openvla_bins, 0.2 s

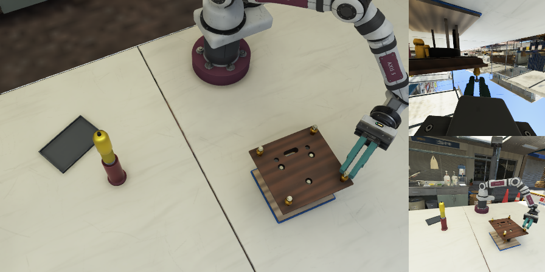R 319 76 951, -62 72 -31, 77 49 -41, 10. Camera 1005, 0 -49 -87

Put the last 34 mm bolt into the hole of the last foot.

128 128 128 128 128 128 78
